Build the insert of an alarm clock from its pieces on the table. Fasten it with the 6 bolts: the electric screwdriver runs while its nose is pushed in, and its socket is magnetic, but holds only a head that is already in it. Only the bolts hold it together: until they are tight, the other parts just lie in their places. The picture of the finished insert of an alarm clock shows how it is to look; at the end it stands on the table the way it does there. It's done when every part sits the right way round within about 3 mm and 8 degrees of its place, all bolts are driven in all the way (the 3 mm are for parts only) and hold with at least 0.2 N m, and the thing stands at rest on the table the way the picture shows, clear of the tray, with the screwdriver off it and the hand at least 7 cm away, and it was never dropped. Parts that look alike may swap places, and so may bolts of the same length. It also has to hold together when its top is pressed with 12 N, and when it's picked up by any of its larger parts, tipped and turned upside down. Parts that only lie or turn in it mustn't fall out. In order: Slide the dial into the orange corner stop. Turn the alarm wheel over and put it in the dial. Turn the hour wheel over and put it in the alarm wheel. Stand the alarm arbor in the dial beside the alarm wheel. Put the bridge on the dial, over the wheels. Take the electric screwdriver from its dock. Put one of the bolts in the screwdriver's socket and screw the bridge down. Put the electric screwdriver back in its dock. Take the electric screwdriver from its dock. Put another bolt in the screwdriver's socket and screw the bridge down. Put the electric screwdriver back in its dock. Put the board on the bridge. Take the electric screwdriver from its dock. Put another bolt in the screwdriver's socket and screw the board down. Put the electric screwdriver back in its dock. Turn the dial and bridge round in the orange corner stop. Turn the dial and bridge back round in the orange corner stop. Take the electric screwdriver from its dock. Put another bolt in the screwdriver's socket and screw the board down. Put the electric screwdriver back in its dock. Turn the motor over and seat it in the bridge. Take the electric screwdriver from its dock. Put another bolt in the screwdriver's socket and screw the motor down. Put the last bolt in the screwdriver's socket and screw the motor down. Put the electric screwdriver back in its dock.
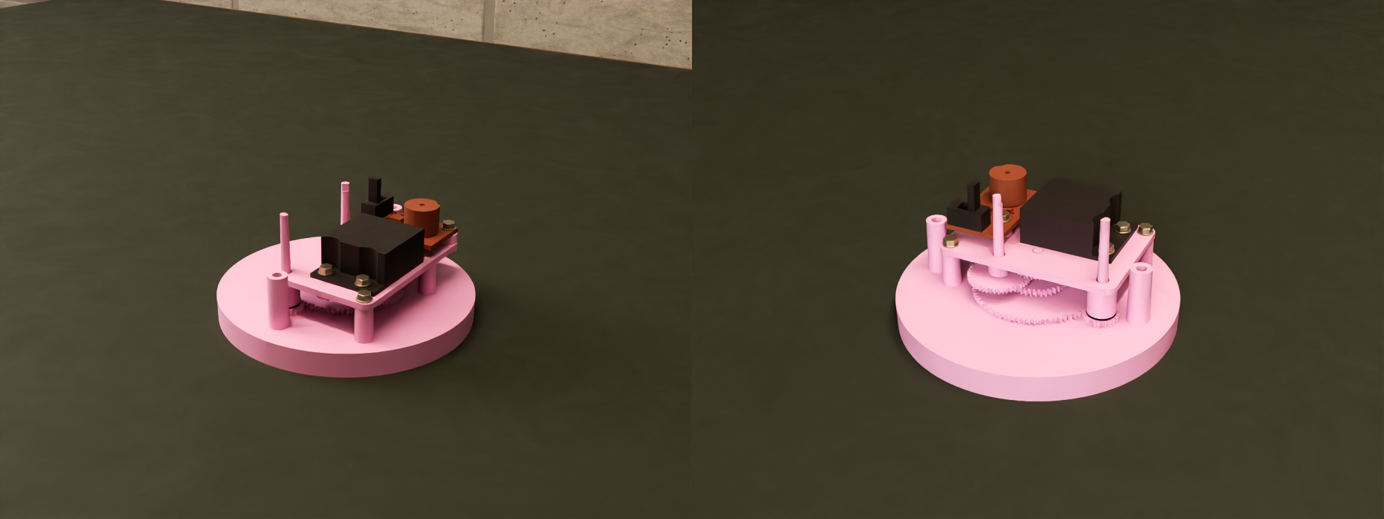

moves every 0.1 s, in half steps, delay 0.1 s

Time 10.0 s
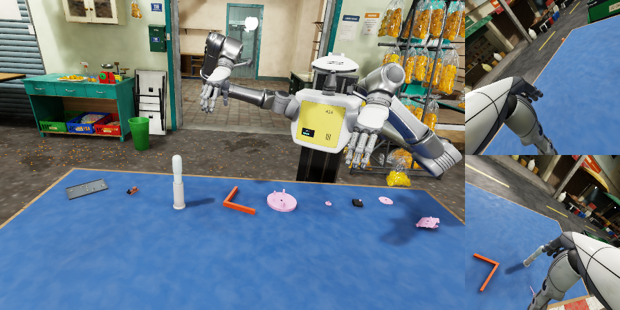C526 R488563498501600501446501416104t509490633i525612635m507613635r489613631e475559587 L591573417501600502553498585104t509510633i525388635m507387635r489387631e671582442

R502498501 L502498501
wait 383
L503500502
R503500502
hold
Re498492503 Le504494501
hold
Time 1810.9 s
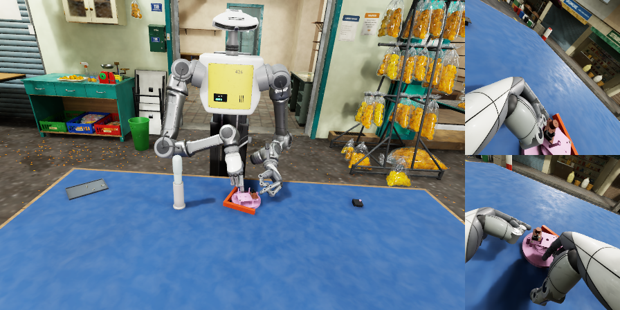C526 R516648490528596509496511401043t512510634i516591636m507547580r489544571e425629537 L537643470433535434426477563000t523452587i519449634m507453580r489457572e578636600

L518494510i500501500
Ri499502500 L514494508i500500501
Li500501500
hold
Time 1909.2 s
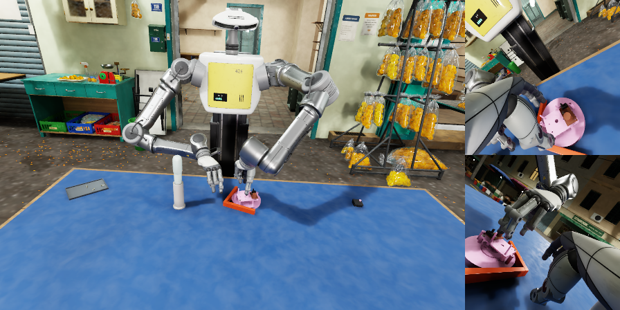C526 R489640468521587455533451420043t512510634i516592636m507547580r489544571e388614539 L517634468500600499520499402065t512490634i525408636m507408635r489457571e578539481

hold
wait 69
L499502504
L500508507
L500518507
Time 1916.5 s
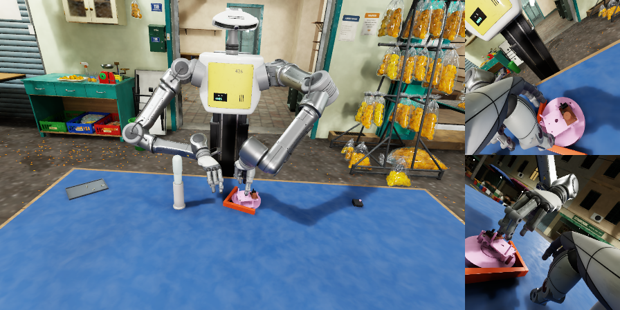C526 R489640468521587455533451420043t512510634i516592636m507547580r489544571e388614539 L517634468500600499520499402065t512490634i525408636m507408635r489457571e578539481

L500530507
L501536506
L499534504
L499528502
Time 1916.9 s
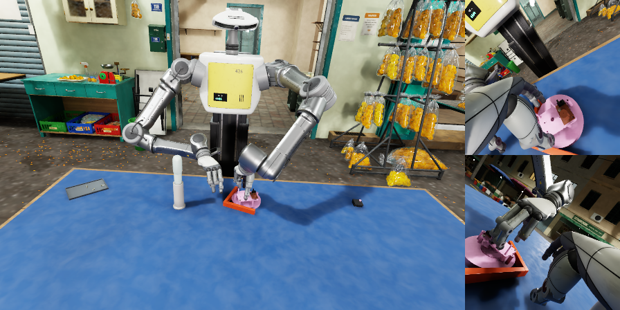C526 R489640468521587455533451420043t512510634i516592636m507547580r489544571e388614539 L517641469501600499520499402065t512490634i525408636m507408635r489457571e577543480

L498522503
L499514502
L500506503
L500502503
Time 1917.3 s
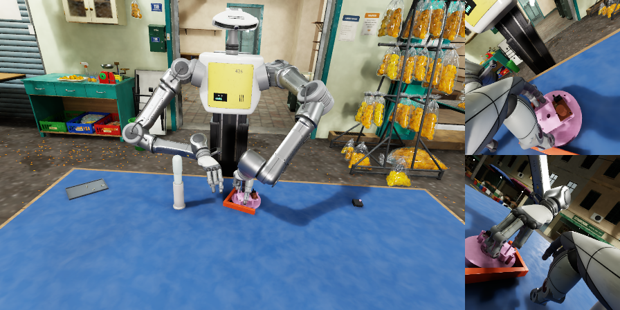C526 R489640468521587455533451420043t512510634i516592636m507547580r489544571e388614539 L516646469501600499520499402065t512490634i525408636m507408635r489457571e576547480

L500500503
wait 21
L502500501
L506500499
L507498497
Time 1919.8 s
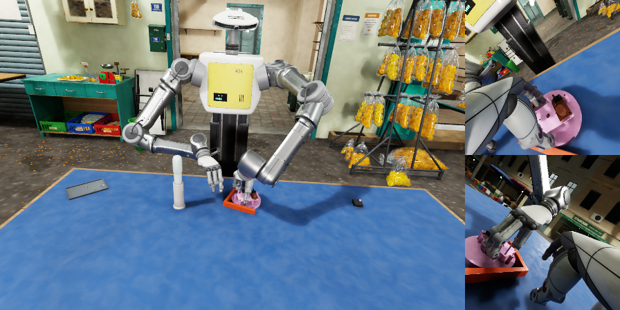C526 R489640468521587455533451420043t512510634i516592636m507547580r489544571e388614539 L516646469500600499520499402065t512490634i525408636m507408635r489457571e575548480

L503498500498498499500
hold
L500498503
hold
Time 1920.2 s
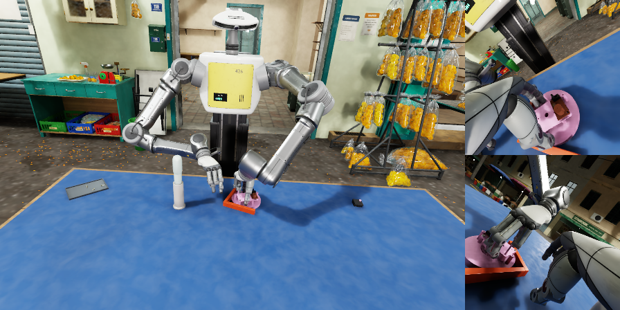C526 R489640468521587455533451420043t512510634i516592636m507547580r489544571e388614539 L517646468501600498521498402065t512490634i525408636m507408635r489457571e576547480

hold
Lt501497500i500503500m500504500
Lt501495500i500506500m500505500
Li500504500m500505500
Lt501496500i500505500m500505500
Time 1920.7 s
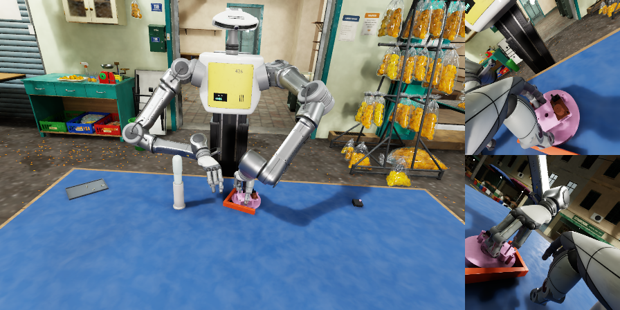C526 R489640468521587455533451420043t512510634i516592636m507547580r489544571e388614539 L517646468501600498521498402058t513486634i525412636m507412635r489457571e576547480

Lt501496500i500505500m500505500
Lt501496500
Lt500499500i500501500m500501500
Lt500495499i500502499m500502499r500500497
Lt500495499
Lt500494499i500504499m500504499r500500497
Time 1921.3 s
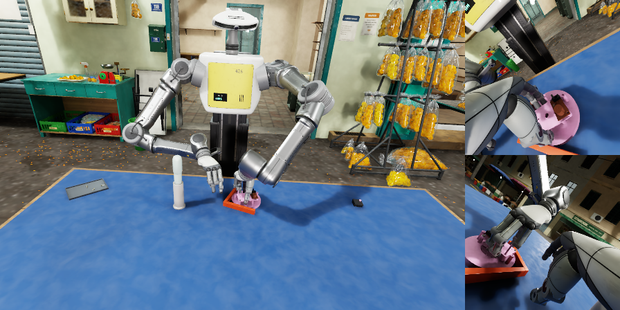C526 R489640468521587455533451420043t512510634i516592636m507547580r489544571e388614539 L517646468501600498521498402052t513483634i526415636m507415636r489457571e576547480

Lt500495500r500500497
Lt500495500r500500497
Lt500495500r500500497
Lr500499498
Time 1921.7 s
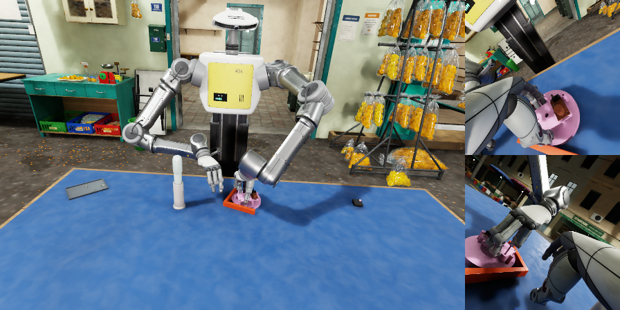C526 R489640468521587455533451420043t512510634i516592636m507547580r489544571e388614539 L517646468501600498521498402051t513483634i526416635m507416635r489457566e576547480

Lr500499498
hold
Lr500499499
hold
hold
Li499503500
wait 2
Lt500495500
Lt500495500
Lt500495500
Lt500495499
Lt500495499
Lt500495499
Lt500495500
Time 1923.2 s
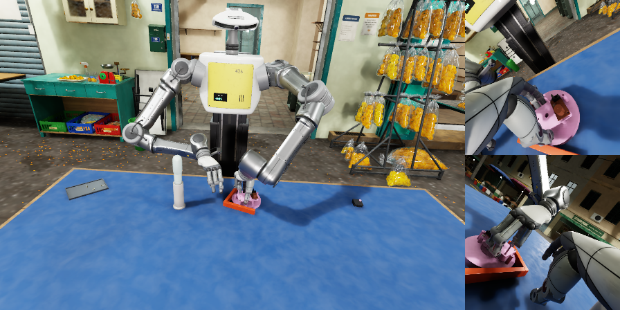C526 R489640468521587455533451420043t512510634i516592636m507547580r489544571e388614539 L517646468501600498521498402051t513483634i526416635m507416635r489455564e576547480

Lt500495500
Lt500495500
Lt500495499
Lt500495499
Lt500495499
Lt500495500
Lt500495500
Lt500495500i500503500
Lt500495499
Lt500495499
Lt500495500
Lt500495500
Lt500495500
Lt500495500
Lt500495500
Lt500495499
Lt500495499
Lt500495499
Lt499495500
Lt499495500
Lt499495500
Lt499495499
Lt499495499
L503498502t499495499
L505498503t499495500
L507498505500498500500t499495500
L508498506499492502500t500494500
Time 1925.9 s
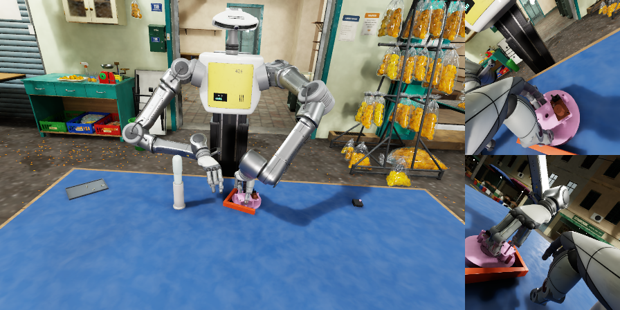C526 R489640468521587455533451420043t512510634i516592636m507547580r489544571e388614539 L517646468501600498521498402051t513483634i526416635m507416635r489455564e576547481

L508498506499482502500t500494499
L508498503500474500500t500494499
L506498502500468500500t500494499
L507498500500464500500t500494499
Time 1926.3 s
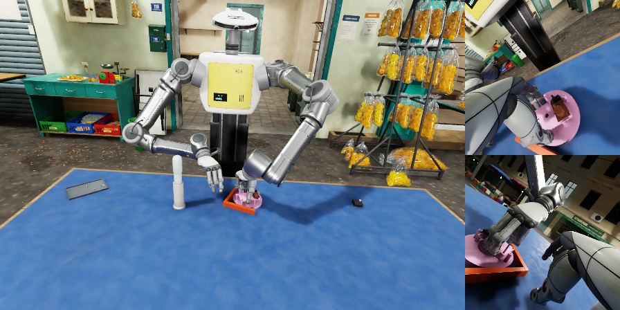C526 R489640468521587455533451420043t512510634i516592636m507547580r489544571e388614539 L519646469501600498532498405051t513483634i526416635m507416635r489455564e581547482

L507498500500464500500t500494499
L507498500500464500500t500495500i500503500m500504500
L507498500500464500500i500503500
L506498502499464502500t500496500i500503500
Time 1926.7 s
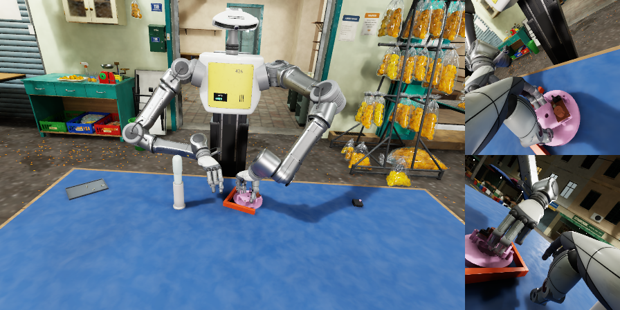C526 R489640468521587455533451420043t512510634i516592636m507547580r489544571e388614539 L520646468502600498556497417046t514480634i525418635m507417635r489455564e589547484

L504500501499464502500
L506500502500464500500t500497500r500500501
L505498503500464500500i500501500r500501502
L505498503499464502500t500498500r500501503
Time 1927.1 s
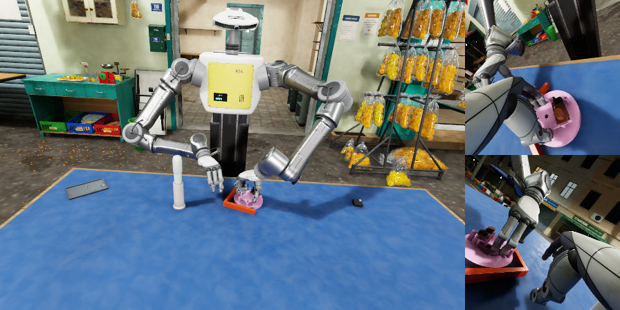C526 R490640468521587455533451420043t512510634i516592636m507547580r489544571e388614539 L521646468503600499577497436045t514480634i526420635m507418636r489455564e596546487

L505500503499464502500m500502500
L505498503500464500500t500498500r500500502
L505498503500464500500r500500502
L503498502499464502500
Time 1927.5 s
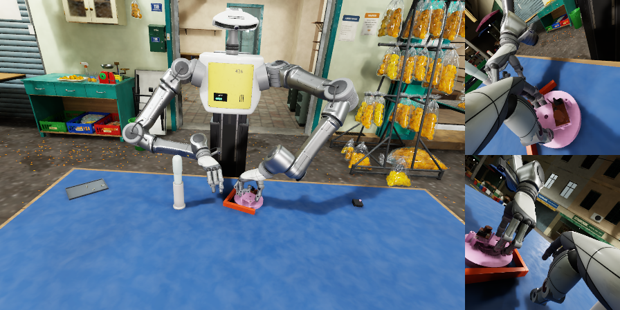C526 R490640468521587455533451420043t512510634i516592636m507547580r489544571e388614539 L522646468503600500591497459046t513481634i526420636m507417636r489456567e602545490

L505498503499464502500r500501502
L504498505500464500500m499502499
L504498505500464500500
L503500507499464502500m500503499
